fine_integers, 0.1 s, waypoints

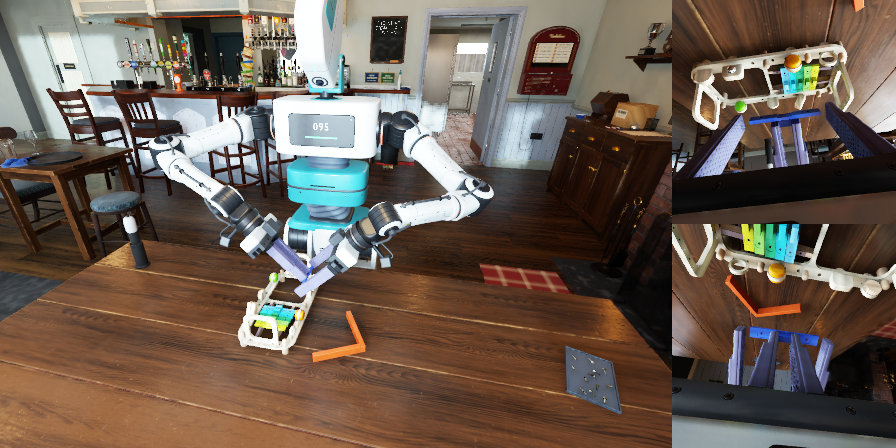R 450 20 162, 0 70 -71, -100 -1 0, 17. L 450 34 154, 0 -71 -70, 100 0 0, 116. Base. Camera 1105 233 644, -88 -17 -45, -19 98 1
45036,1995,16217,-17716,17565,7270,1659,44961,3443,15374,17587,17552,-7317,11591,0,0,0

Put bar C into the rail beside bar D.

44981,1257,16483,-17603,17616,7326,0,44969,4692,16769,17513,17613,-7292,11591,8,-4,-3
